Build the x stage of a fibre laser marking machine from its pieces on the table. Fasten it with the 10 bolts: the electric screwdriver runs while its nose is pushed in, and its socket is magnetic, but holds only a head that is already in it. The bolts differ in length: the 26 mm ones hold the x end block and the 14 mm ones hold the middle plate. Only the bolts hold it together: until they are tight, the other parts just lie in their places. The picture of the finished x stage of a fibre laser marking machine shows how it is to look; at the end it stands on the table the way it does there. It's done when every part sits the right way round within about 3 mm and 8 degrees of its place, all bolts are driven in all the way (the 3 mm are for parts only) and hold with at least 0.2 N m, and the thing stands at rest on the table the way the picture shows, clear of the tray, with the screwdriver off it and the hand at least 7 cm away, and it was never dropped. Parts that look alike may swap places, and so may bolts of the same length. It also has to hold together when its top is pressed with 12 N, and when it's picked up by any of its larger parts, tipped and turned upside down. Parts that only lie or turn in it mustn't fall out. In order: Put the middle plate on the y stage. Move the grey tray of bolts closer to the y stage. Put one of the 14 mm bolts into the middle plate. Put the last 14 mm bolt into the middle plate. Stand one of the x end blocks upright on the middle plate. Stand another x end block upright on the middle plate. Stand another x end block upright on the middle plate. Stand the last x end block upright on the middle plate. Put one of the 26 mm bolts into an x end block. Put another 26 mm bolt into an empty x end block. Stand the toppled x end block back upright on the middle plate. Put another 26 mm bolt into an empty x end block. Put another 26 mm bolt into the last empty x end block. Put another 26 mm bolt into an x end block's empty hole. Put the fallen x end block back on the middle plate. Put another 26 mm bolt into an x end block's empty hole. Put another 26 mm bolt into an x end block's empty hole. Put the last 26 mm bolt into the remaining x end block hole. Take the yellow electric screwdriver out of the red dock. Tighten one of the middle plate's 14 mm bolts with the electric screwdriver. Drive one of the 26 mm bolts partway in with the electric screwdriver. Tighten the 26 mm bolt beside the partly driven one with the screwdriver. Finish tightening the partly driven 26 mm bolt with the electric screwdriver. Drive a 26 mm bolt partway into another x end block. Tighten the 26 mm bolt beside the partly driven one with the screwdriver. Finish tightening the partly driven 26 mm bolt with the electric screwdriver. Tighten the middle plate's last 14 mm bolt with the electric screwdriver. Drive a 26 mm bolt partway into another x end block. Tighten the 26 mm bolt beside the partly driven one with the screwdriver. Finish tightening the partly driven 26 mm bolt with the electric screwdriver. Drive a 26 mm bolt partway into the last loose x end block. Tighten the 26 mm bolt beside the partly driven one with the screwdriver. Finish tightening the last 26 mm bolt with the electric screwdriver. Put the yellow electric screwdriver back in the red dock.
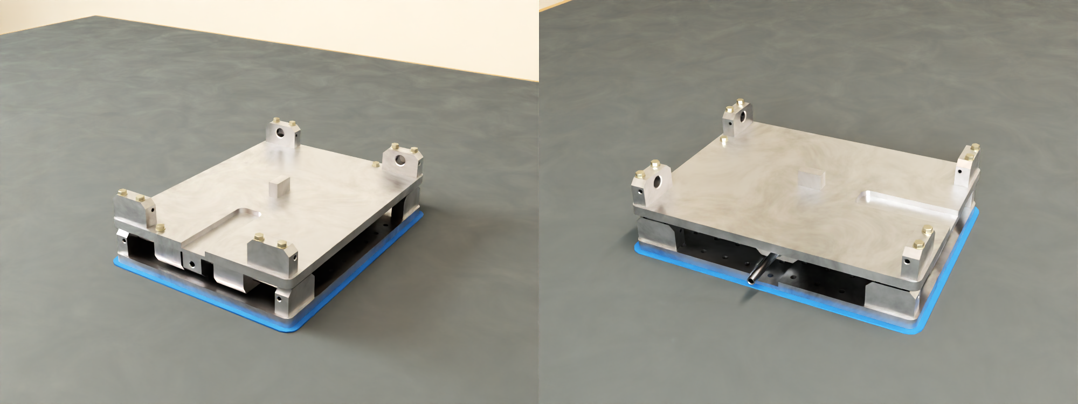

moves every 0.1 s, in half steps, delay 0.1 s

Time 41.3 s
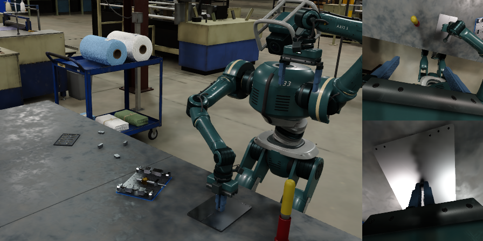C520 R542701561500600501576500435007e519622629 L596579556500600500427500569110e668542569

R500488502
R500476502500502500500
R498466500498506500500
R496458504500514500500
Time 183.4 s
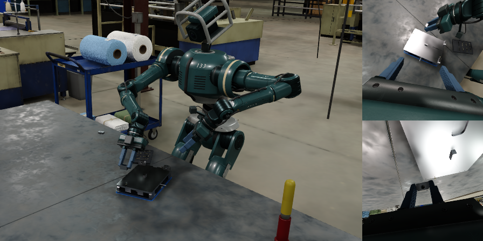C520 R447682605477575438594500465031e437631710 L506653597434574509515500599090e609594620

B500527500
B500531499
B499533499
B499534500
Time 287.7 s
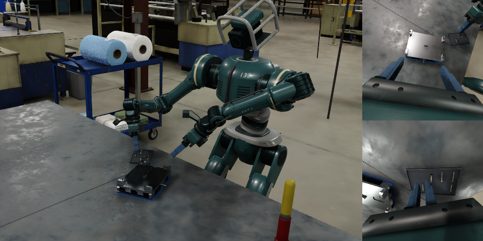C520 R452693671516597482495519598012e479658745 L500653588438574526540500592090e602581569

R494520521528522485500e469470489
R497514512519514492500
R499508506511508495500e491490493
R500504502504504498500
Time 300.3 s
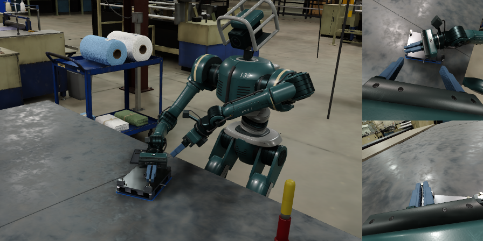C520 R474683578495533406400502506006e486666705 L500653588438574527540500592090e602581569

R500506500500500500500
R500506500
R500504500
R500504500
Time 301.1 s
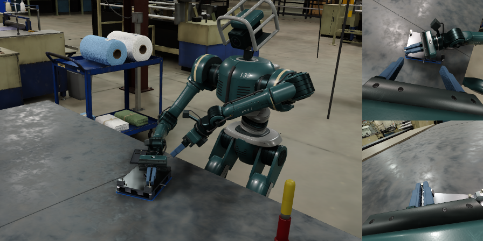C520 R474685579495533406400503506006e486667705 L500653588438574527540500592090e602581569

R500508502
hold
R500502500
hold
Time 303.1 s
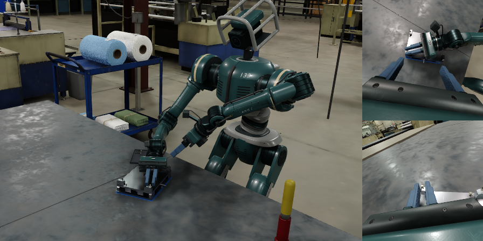C520 R474687579495533406400503506017e487667705 L500653588438574527540500592090e602581569

hold
R500498502
R502494504
R501490508
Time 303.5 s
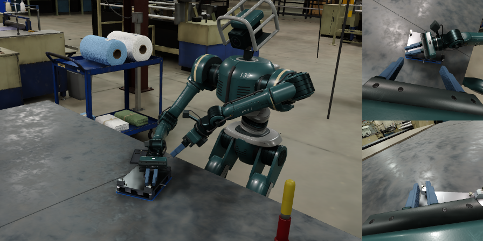C520 R474686579495533406400503506017e486667705 L500653588438574527540500592090e602581569

R499482514502500502500
R498470520504500504500
R499464528507498511500
R496462538516494520500
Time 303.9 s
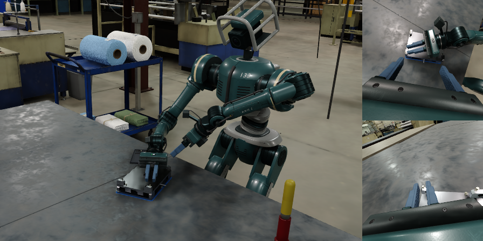C520 R474682582495534406400501506017e486667708 L500653588438574527540500592090e602581569

R493468552523492528503
R490478563531488535500
R491490571536486540496
R490500577538482542500
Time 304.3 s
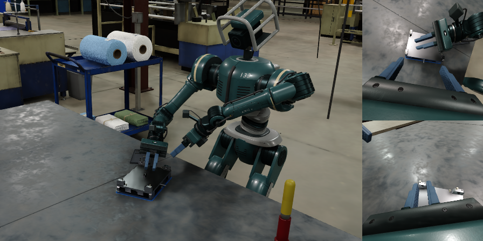C520 R472675593492548413402481499020e479663714 L500653588438574527540500592090e602581569

R490508579538480540500
R490512583538478538500
R492516584541476534500
R492516584541472532500
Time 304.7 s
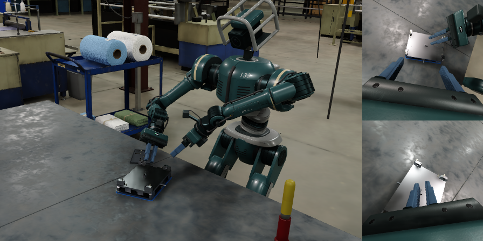C520 R470676610485567427414455477014e470654723 L500653588438574527540500592090e602581569

R492518584541470530500
R490522583541470528503
R490524583544468526500
R490526583544466524500
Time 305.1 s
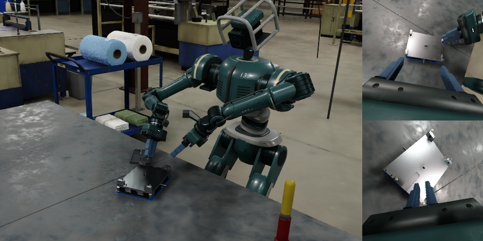C520 R468679628481582446433449446014e465644731 L500653588438574527540500592090e602581569

R490526583544466521495
R490526583545466517500
R490528581543466514496
R492534580543464512500
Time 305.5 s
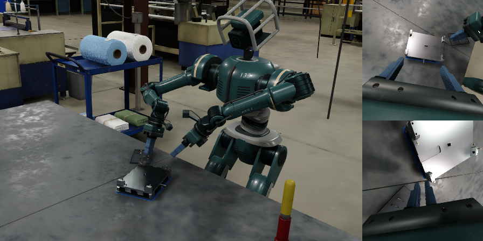C520 R465685646477593470459463417012e462637736 L500653588438574527540500592090e602581569

R491536573543464510500
R494536562540468506500
R495534548532474503500
R497526532522482502500
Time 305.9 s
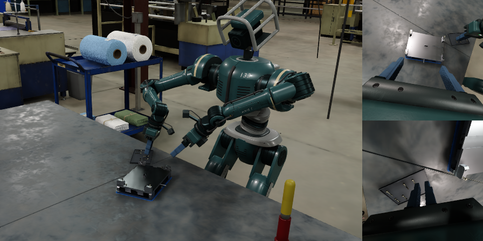C520 R464692662475597493485489402012e461635739 L500653588438574527540500592090e602581569

R498516518514490501500
hold
hold
hold
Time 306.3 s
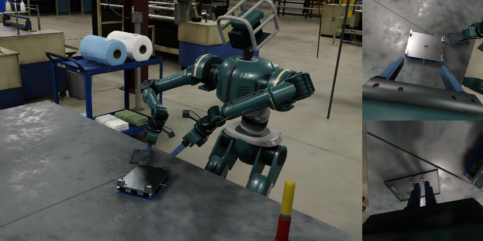C520 R463696666474597502494500400012e462635739 L500653588438574526540500592090e602581569

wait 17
R500502500
R500506500
R502510500
R502516500
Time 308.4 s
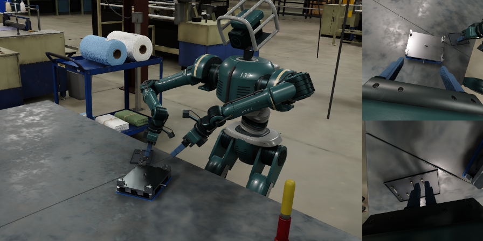C520 R463697666474597502494500400012e462635738 L500653588438574527540500592090e602581569

R502518500
R500516500
R500512500
R500510500
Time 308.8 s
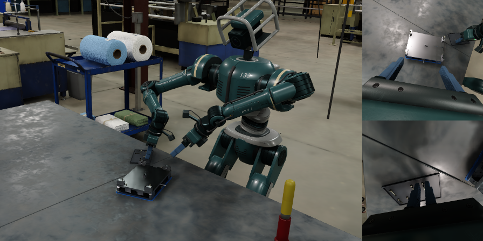C520 R464700666474597502494500400012e462637738 L500653588438574527540500592090e602581569

R500506500
hold
R500502500500500500488
hold
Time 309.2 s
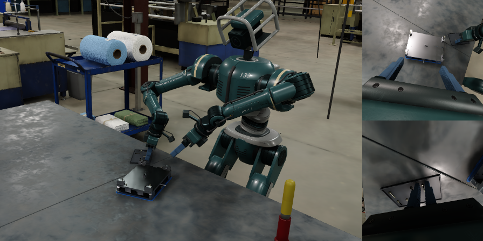C520 R464701666474597502494500400012e462637738 L500653588438574526540500592090e602581569

hold
R500500500
hold
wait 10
R500496500
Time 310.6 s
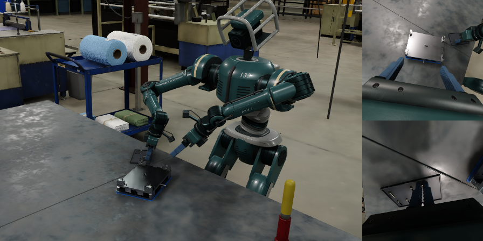C520 R464701666474597502494500400006e462637738 L500653588438574527540500592090e602581569

R502490498498500498500
R505478494493502493500
R505468488485508486500
R510458479478514476500
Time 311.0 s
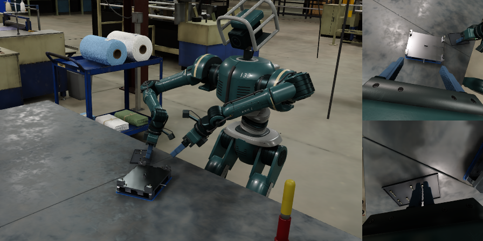C520 R464698665478597498493497400006e462636739 L500653588438574527540500592090e602581569

R518454466473516465500
R524454456468518459500
R529458451466520454500
R531462447467522452500
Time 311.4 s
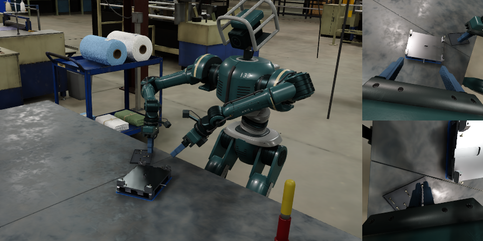C520 R469688658503598479477480405006e462632744 L500653588438574527540500592090e602581569

R534464443471522451500
R534466441473520447500
R534468441473518445500
R534472441475516445500
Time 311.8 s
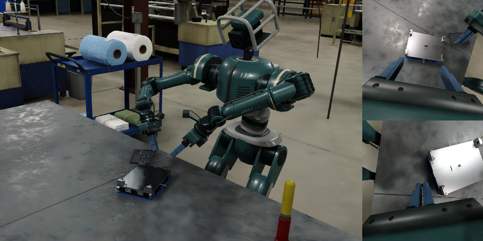C520 R476681645533584456453474416006e463634745 L500653588438574527540500592090e602581569

R534478441479514446500
R534484439482512444500
R532494443484510444500
R527506454485508450500
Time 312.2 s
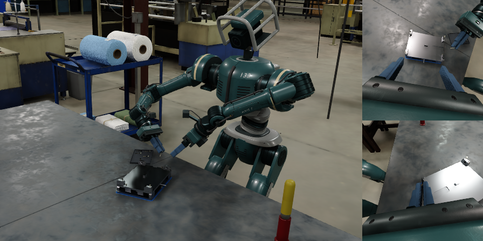C520 R484677632558556441436486424006e465642740 L500653588438574526540500592090e602581569

R518514466488506459500
R510516481493502471500
R507516491496502483500
R502512498
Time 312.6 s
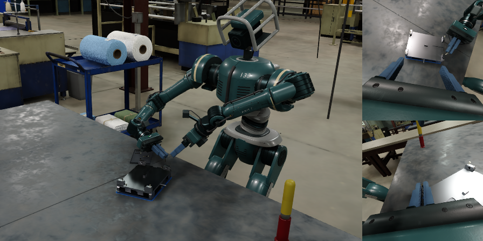C520 R487680626568534435432499427006e470652734 L500653588438574526540500592090e602581569

R500508500500500500500
hold
hold
hold
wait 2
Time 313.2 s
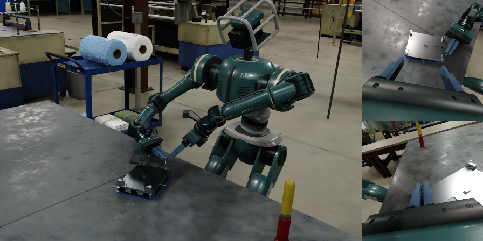C520 R487681626568533435431499427006e471653733 L500653588438574527540500592090e602581569

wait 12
R500502500
R500506502
R498508502
R498508502
R500506500
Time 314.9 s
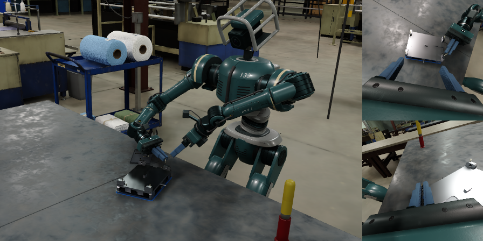C520 R487682626568533435431499427006e471654734 L500653588438574527540500592090e602581569

R502506500
R500506500
R500506500
R500506500
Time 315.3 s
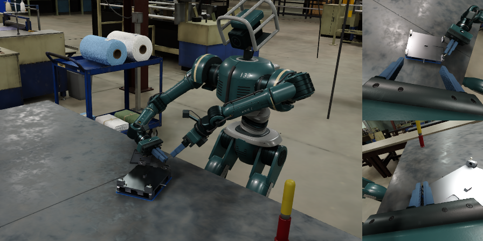C520 R487684626568533435431499427006e472654733 L500653588438574526540500592090e602581569

R500508500
R502510500
R502510500
R500508500
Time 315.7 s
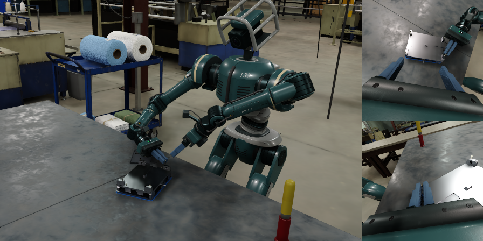C520 R487685626568533435431499427006e472655733 L500653588438574527540500592090e602581569

R500504500
hold
hold
hold
Re506508499
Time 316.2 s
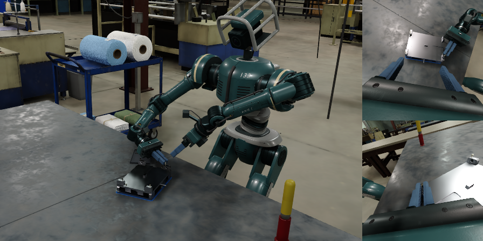C520 R487686626568533435431499427006e473655733 L500653588438574527540500592090e602581569

hold
hold
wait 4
R500500498
hold
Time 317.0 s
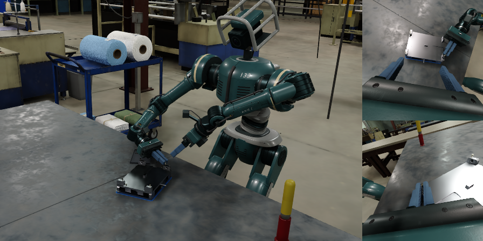C520 R487686626568533435431499427006e473656733 L500653588438574527540500592090e602581569

hold
hold
hold
hold
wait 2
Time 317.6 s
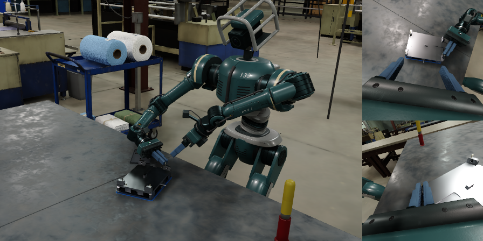C520 R487686626568533435431499427006e473656733 L500653588438574527540500592090e602581569

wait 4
R500500500500500500514
R500500500500500500511
hold
hold
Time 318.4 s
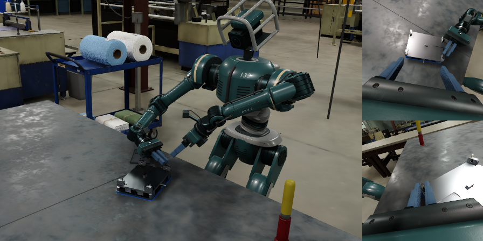C520 R487686626568533435431499427016e473656733 L500653588438574527540500592090e602581569

hold
hold
R498496502
R493490505
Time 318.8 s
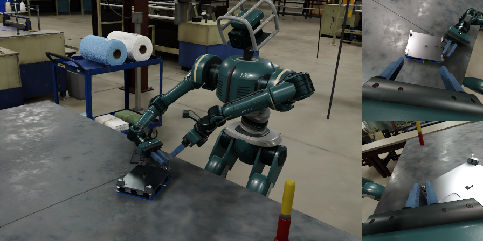C520 R487686626568533435431499427017e473656733 L500653588438574527540500592090e602581569

R489482509
R487474513502500504500
R486468517503498512500
R485468527506498525500
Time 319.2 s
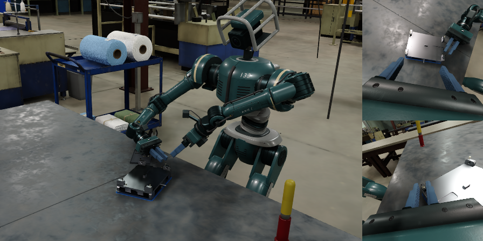C520 R485683628568534435431499427017e472654735 L500653588438574527540500592090e602581569

R484476537509496535503
R481488546512494543500
R479500552513492550497
R476508556515490552500
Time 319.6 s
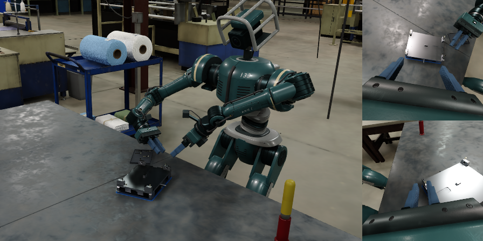C520 R482678636559554440435487425020e467644742 L500653588438574527540500592090e602581569

R476516560517488550500
R474520558519486550500
R476524556521484548500
R476528556523484547500
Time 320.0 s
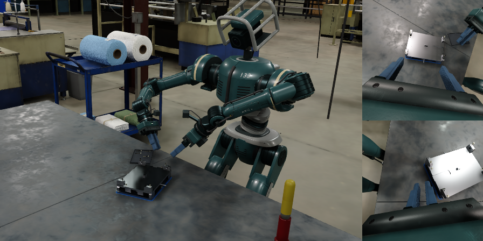C520 R476680648537580452450474417014e465634749 L500653588438574527540500592090e602581569

R476530556525482547500
R474532556528482545503
R475532554528482543500
R475534554530480541495
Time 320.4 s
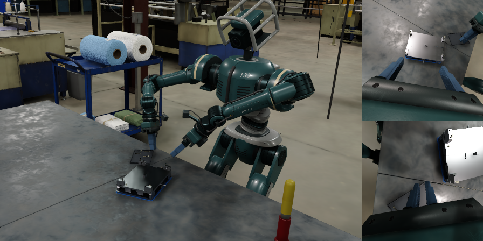C520 R471686660511595472471476407017e464631751 L500653588438574527540500592090e602581569

R475534548530480539500
R480532540529482535500
R485528531525486529500
R490522519518490520500
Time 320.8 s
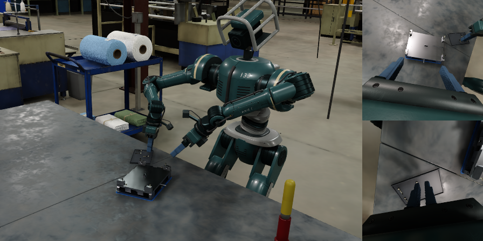C520 R465693670484599493490491401012e464633749 L500653588438574526540500592090e602581569

R495514510513494511500
hold
R500502502502500502500
hold
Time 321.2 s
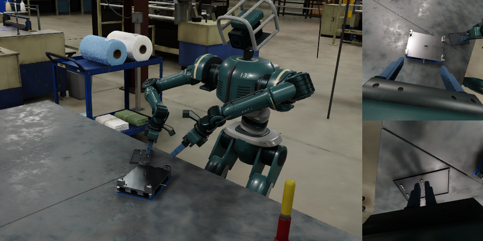C520 R464697673475597502495500400012e464635746 L500653588438574526540500592090e602581569

hold
hold
hold
hold
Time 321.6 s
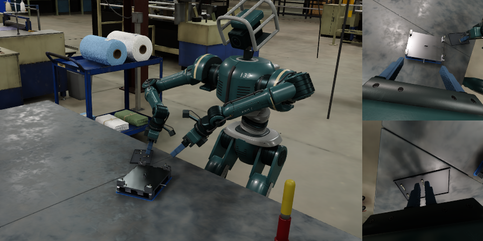C520 R464697673474597502495500400012e464635746 L500653588438574527540500592090e602581569

hold
hold
hold
hold
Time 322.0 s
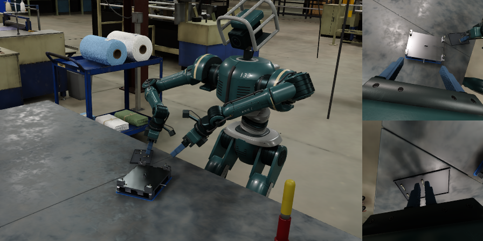C520 R464697673474597502495500400012e464635746 L500653588438574527540500592090e602581569

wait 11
R500502500
R500506500500498500500
R500512500
R500516500
R500516498
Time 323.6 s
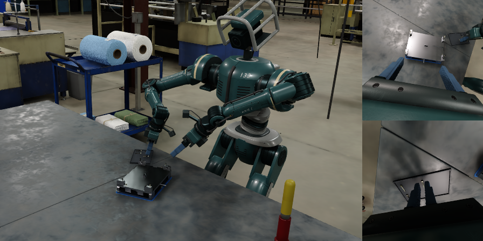C520 R464698673474597502496500400012e464635746 L500653588438574526540500592090e602581569

R500514500
R500510500
R500506500
R500504500
